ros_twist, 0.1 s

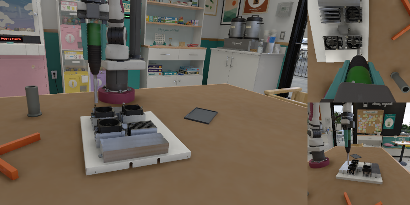R 313 -157 233, 0 0 -100, -20 -98 0, 37. Camera 949 -277 298, -85 43 -30, 43 90 5

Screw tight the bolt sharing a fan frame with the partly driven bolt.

twist: {linear: {x: 0.001, y: -0.005, z: -0.009}, angular: {x: 0.00, y: 0.00, z: 0.00}}
gripper: {position: 0.027}
